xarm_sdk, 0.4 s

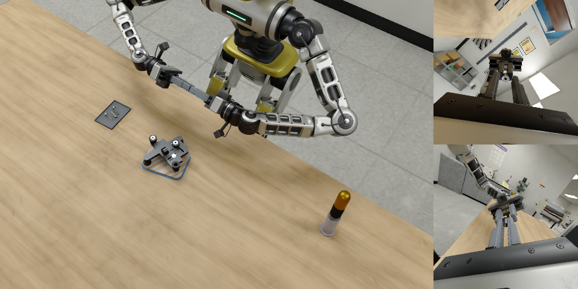R 345 -13 183, 0 100 0, 76 0 65, 10. L 346 18 183, 0 -100 0, 64 0 77, 26. Base. Camera 1108 648 1228, -49 -34 -80, -60 80 2
right.set_servo_cartesian([345.2, -12.5, 183.1, 90.2, -49.7, 180.0])
right.set_gripper_position(74)
left.set_servo_cartesian([345.9, 17.9, 182.8, 90.1, 39.9, 0.2])
left.set_gripper_position(205)
base.move(0.0, 0.0, 0.0)

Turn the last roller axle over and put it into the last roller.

right.set_gripper_position(2)
left.set_servo_cartesian([345.8, 13.2, 183.0, 90.2, 39.9, 0.3])
base.move(0.0, -0.1, 0.0)
